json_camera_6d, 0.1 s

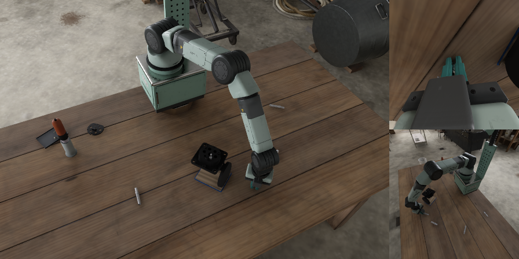R 241 221 1249, 1 56 83, -96 -23 17, 9. Camera 1113, 2 -64 -77
{"arm": {"position": [0.241, 0.221, 1.249], "rotation": [-0.283, 0.799, -0.531, -0.959, -0.230, 0.166], "gripper": 0.009}}

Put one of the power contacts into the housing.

{"arm": {"position": [0.240, 0.211, 1.236], "rotation": [-0.283, 0.798, -0.531, -0.959, -0.229, 0.167], "gripper": 0.000}}
